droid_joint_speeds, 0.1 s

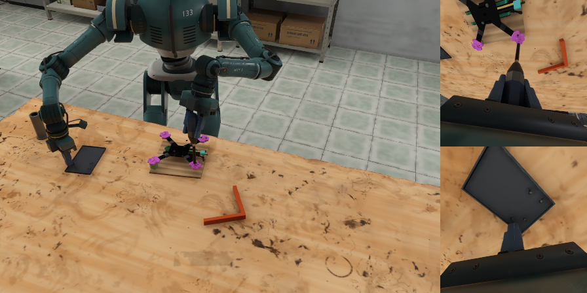R joints 52 49 -53 76 -115 90 -115, 518 -372 26, 0 0 -100, 72 70 0, 0. L joints 74 25 -61 85 65 -85 16, 593 80 205, 36 -26 -90, 58 82 -1, 34. Torso joints 352. Base. Camera 1518 139 905, -77 3 -63, 3 100 0

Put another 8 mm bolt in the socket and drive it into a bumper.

[-0.04, 0.00, -0.01, -0.01, -0.01, -0.04, 0.04, 1.00, 0.00, 0.00, 0.00, 0.00, 0.00, 0.00, 0.00, 1.00, 0.000, 0.000, 0.000, 0.00]
